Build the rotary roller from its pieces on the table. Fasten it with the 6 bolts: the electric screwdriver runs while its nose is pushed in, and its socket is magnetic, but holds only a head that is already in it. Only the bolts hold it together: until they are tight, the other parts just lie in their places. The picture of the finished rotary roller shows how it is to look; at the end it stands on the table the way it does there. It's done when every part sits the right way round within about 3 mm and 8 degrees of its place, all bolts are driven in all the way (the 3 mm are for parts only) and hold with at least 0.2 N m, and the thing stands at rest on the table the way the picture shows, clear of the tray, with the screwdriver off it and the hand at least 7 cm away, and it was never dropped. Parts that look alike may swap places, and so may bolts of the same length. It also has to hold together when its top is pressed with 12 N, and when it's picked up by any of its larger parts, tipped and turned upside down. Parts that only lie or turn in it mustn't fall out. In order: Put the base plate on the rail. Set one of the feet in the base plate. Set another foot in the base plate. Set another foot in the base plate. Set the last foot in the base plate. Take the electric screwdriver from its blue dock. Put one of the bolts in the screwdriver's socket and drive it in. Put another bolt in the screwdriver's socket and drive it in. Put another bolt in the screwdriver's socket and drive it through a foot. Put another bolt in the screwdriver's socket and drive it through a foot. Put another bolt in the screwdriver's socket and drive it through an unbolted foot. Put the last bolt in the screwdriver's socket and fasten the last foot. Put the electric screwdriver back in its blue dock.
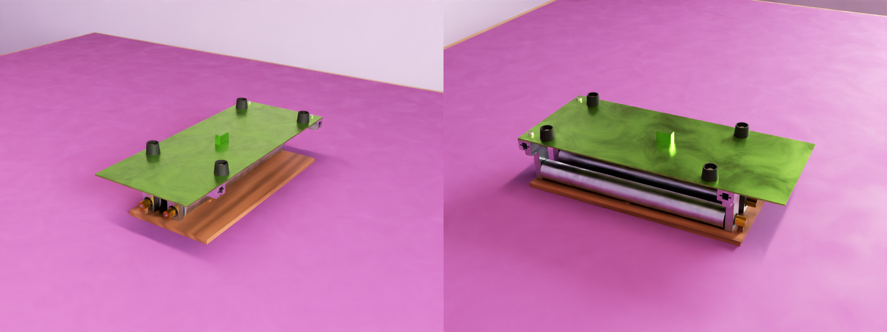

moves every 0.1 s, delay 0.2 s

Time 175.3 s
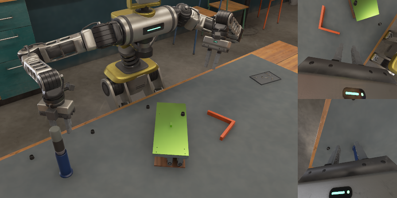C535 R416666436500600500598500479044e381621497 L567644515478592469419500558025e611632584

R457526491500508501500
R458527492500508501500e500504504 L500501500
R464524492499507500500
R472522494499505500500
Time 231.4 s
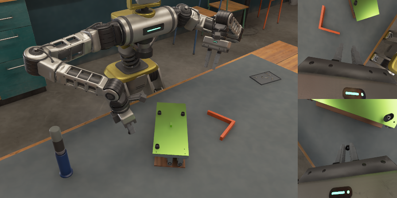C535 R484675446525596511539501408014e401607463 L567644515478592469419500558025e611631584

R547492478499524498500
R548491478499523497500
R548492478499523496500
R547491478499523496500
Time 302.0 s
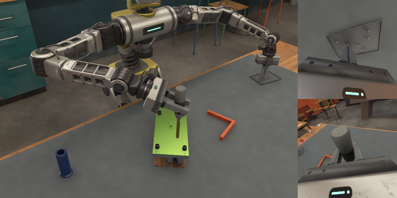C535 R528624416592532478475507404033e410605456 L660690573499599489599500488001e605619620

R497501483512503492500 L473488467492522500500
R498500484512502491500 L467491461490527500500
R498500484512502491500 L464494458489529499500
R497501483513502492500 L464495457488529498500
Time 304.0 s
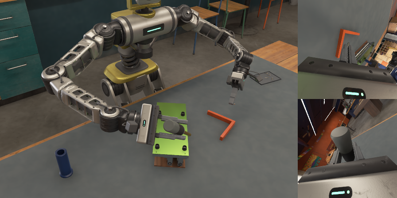C535 R523625393598505483484568428033e417620453 L588675487467568434455427448001e604644596

L464494457480518484500
L464495457480517483500
L464495458479516482500
L466494459479515481500
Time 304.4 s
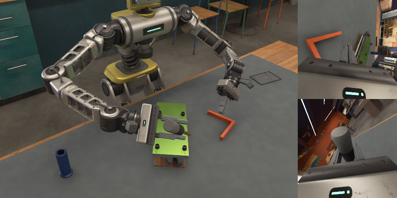C535 R523625393598505483484568428033e417620453 L570672466461554425425434491001e599654578

L466493459479514481500
L466493457478513481500
L467494457478512481500
L469493458479510481500
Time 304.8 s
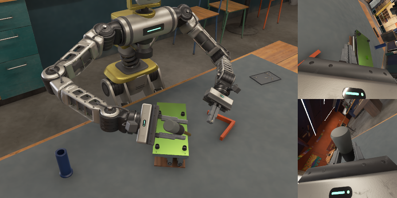C535 R523625393598505483484568428033e417620453 L556670450457542420413456523001e593657567

L471493460482508483500
L472495462485506486500
L477497467490504490500
L484498474494502495500
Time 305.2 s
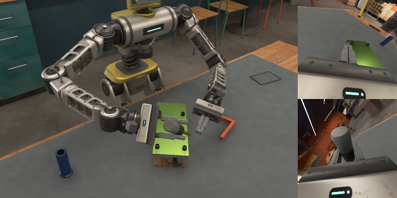C535 R523625393598505483484568428033e417620453 L540667431454527416411492546001e582657547

L491499482
L495500489499500499500
L498501494
hold
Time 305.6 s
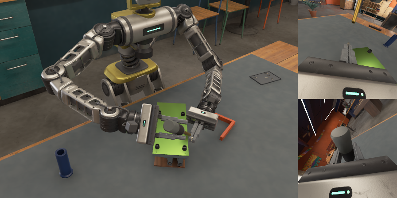C535 R523625393598505483484568428033e417620453 L535666423453525415412499548001e577655540

hold
hold
hold
hold
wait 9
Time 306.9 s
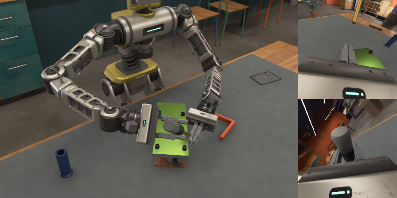C535 R523625393598505483484568428033e417620453 L535666422454525415412500548001e576655539

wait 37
R501499501500500501500
R502499504498499502500 L500499500500501500500
R505499508495498503500 L500500500501503500500
R508499513491496504500 L501500500501506500500
R512499518487494506500 L501500500500508500500e500495495
R515499524484492508500 L500499501500510500500
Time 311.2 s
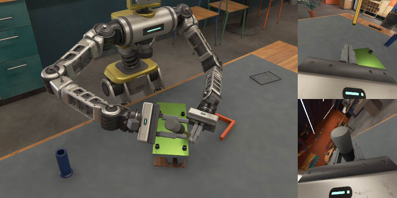C535 R524625395598508484483563424033e417619453 L535667422451526417414499551001e576654538

R517498528482491509500 L499499501500511500500
R517498529480490509500 L500499501500510500500
R516499529480489509500 L500500501500508499500
R516499529480488508500 L500499500500506500500
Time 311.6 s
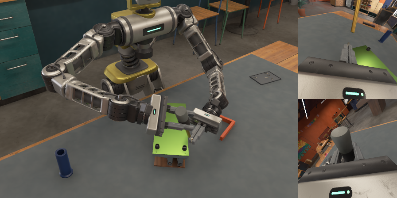C535 R530625404598516492486544411033e418617452 L535666422441525424421499561001e575652536

R515499529481488507500 L500499500500504500500
R513499525484489506500e508489496
R511498520487491505500
R508498513491494503500
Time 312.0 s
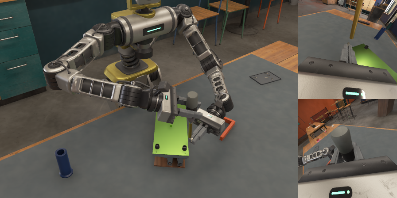C535 R538625416596528502498515401033e422613450 L535666422434526430427499569001e573651533

R505500508495496502500
R502500504497498501500
hold
R500499500 L500500501
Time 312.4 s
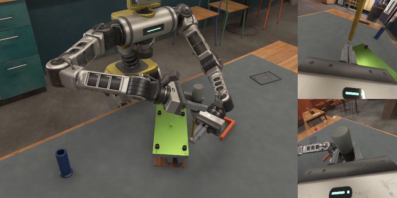C535 R541625422594534507507501400033e424610449 L535666422433526430427499569001e573650533

hold
hold
L500500500
hold
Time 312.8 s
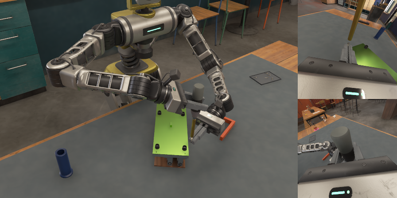C535 R542625422594534507508499400033e424610449 L535666422434526430427499569001e573651533

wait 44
R500502501500499500500
R500504501
R500506501500499500500
R500505501
R500503500
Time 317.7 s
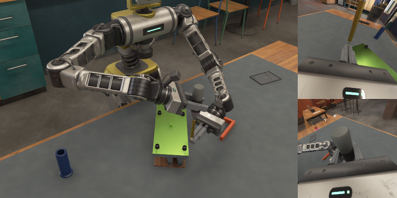C535 R542626423594534508509500400033e425611449 L535666422434526430427499569001e573651533

R499501499
R500500499
R501500499
R502499501 L500499500
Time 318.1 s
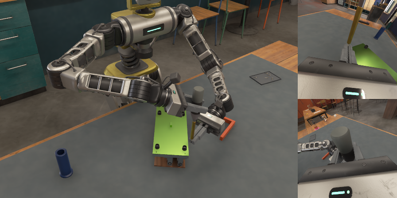C535 R542627423594534509509500400033e425612449 L535666422434526430427499569001e573651533

R501499502
hold
R498500501
R498500500
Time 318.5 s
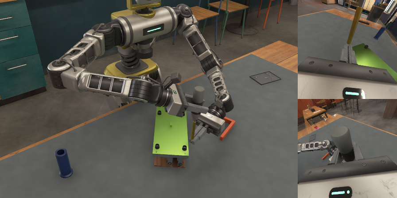C535 R542627423594534508509499400033e425611449 L535666422434526430427499569001e573651533

R499500499
hold
R501499499
R501499500
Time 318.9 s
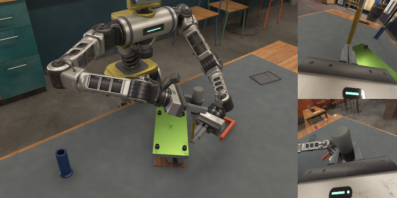C535 R542628423594534508509500400033e425612449 L535666422433526430427499569001e573651533

R501499501
hold
hold
R500500500
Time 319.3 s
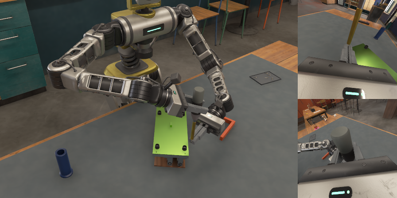C535 R542628423593534508509499400033e425612449 L535666422434526430427499569001e573651533

hold
hold
R500499500
hold
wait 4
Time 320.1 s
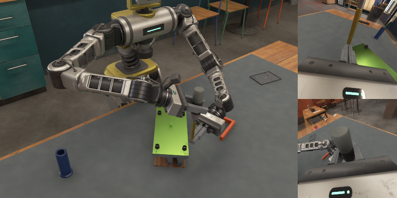C535 R542628423594534508509500400033e425612449 L535666422434526430427499569001e573651533

R500499500500500499500
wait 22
L499500500500501500514
hold
hold
hold
L502500501
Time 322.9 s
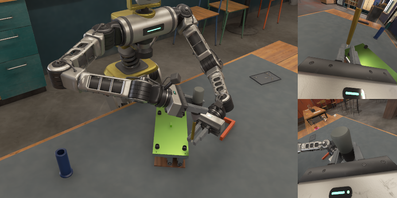C535 R542628423594534508509500400033e425612449 L535666422433525430428499569015e573650533

L504499504
L505498507501500499500
L503499510503500497503
R497501498 L498501513507500494496
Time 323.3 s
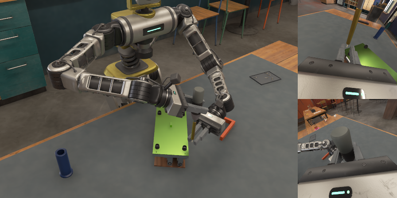C535 R542628423594534508509500400033e425612449 L536666423433526430428499569015e575651534

R493502496 L490503515511500490500
R490505493 L484506515514500486500
R490510492 L478511513516500485500
R491515492 L479513510516500486500
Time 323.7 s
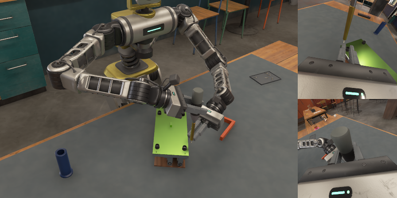C535 R541628422594534508509500400033e424612449 L535666428436538433428499569011e581648536

R494517495 L483512507513500489500
R497515497 L489510504508500493500
R499511500 L494507502504500497500
R500507500 L498504501
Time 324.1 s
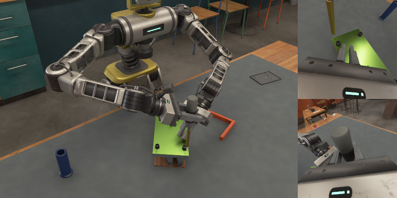C535 R537634419594534508509500400033e423615450 L526671433447563444428500569011e582638530

L500502501
L500501500
hold
hold
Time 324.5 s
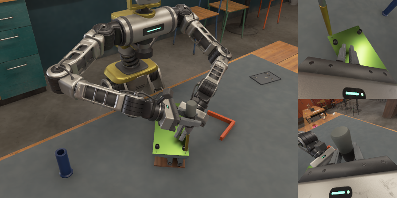C535 R537638419594534508509500400033e423617450 L525673433448567446428500569011e581638529

hold
hold
hold
hold
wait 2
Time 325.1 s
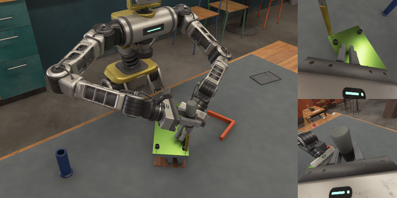C535 R537638419594534508509500400033e423617450 L525673433448567446428499569011e581638529

hold
hold
hold
hold
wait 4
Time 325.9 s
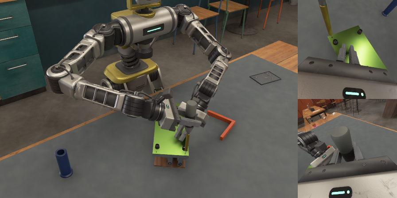C535 R537638419594534508509500400033e423617450 L525673433448567446428499569011e581638529

hold
hold
hold
hold
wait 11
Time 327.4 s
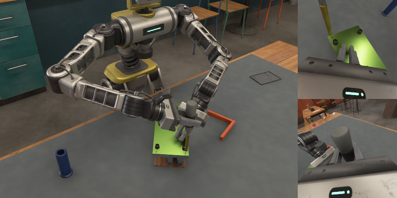C535 R537638419594534508509500400033e423617450 L525673433448567446428499569011e581638529

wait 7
R499500501
R499501501
R499502501
R499501501
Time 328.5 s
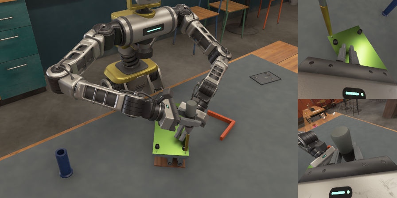C535 R537638419594534508509500400033e423617450 L525673433448567446428499569011e581638529

R499501501
hold
R499501500
R500500499
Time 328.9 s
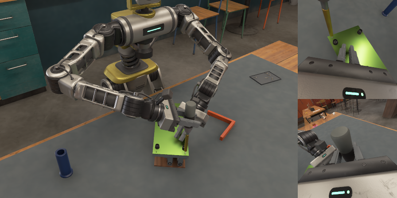C535 R537639419594534508509500400033e422617450 L525673433448567446428500569011e581638529

R501500499501500500500
R501500500
R501500501
R500500501
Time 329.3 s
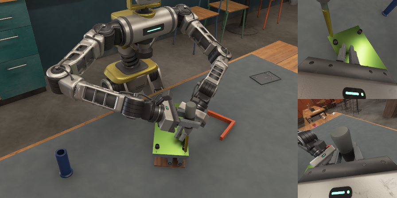C535 R537639419594534509509500400033e422618450 L525673433448567446428499569011e581638529

hold
R499501501
R500502501
R500502500
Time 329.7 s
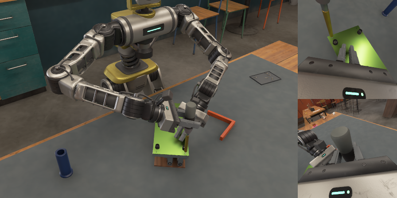C535 R537639419594534509509500400033e422618450 L525673433448567446428499569011e581638529

R500502500
R500502500
hold
hold
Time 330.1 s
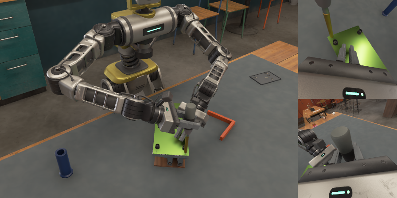C535 R537641419594534509509500400033e422618450 L525673433448567446428499569011e581638529

hold
R500500501
R499500501
R498500500
hold
R499501499
R500501500
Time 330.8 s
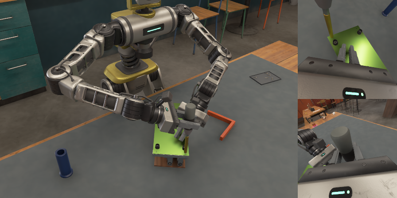C535 R537641419594533509509500400033e422618450 L525673433448567446428500569011e581638529

hold
hold
hold
hold
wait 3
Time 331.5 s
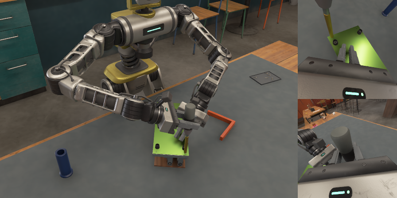C535 R537641419594533509509500400033e422619450 L525673433448567446428500569011e581638529

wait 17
R500500499
hold
hold
hold
R501501500
R501501501
R500501501
hold
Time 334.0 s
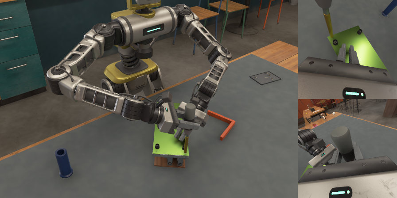C535 R537641419594533509509501400033e422618450 L525673433448567446428500569011e581638529

hold
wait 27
R500500499
R501500499
R501500499
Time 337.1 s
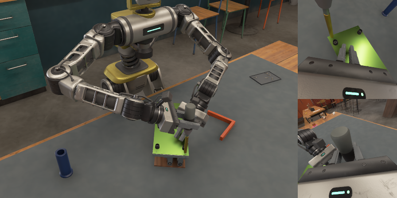C535 R537641419594533509509500400033e422618450 L525673433448567446428500569011e581638529

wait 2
R501500501
R500500501
hold
R499500500
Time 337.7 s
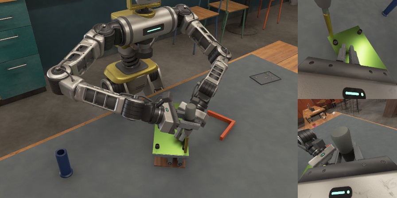C535 R537641419594534509509500400033e423618450 L525673433448567446428500569011e581638529

hold
R500501500
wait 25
R500500500
R500500499
hold
hold
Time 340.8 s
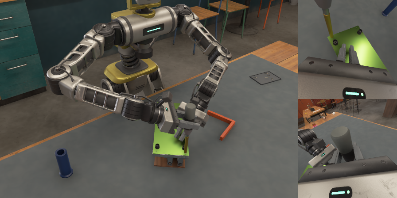C535 R537641419594533509509500400033e422619450 L525673433448567446428500569011e581638529

hold
R500501501
R499501501
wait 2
R500501499
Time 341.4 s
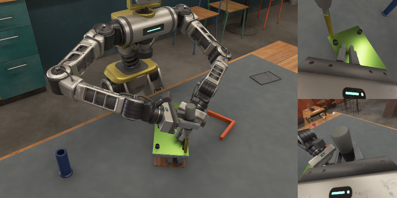C535 R537641419594533509509500400033e422619450 L525673433448567446428500569011e581638529

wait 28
R500500499
R500501499
R501501500
hold
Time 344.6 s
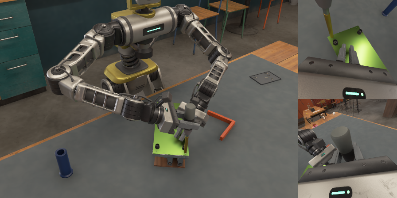C535 R537641419594533509509501400033e422619450 L525673433448567446428500569011e581638529

R500501501
R499500501
hold
R500501500
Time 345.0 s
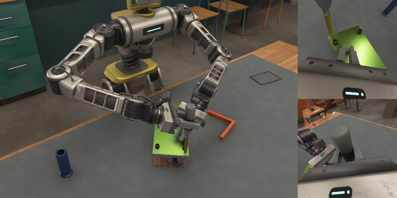C535 R537641419594533509509500400033e422619450 L525673433448567446428500569011e581638529

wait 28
R500500499
hold
hold
R501500500
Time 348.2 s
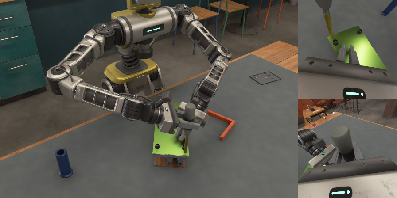C535 R537641419594533509509500400033e422619450 L525673433448567446428500569011e581638529

R501501501
R500501501
R499500501
R500501500
hold
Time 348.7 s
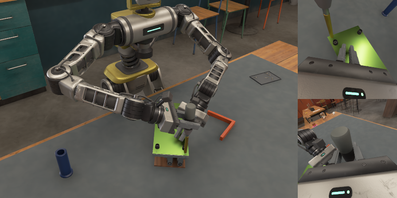C535 R537641419594534509509500400033e422619450 L525673433448567446428500569011e581638529

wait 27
R500500499
hold
hold
R501500500
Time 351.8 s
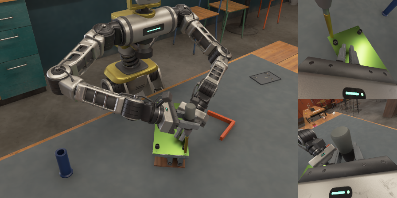C535 R537641419594533509509500400033e422619450 L525673433448567446428500569011e581638529

hold
R500501501
R499501501
R499501500
hold
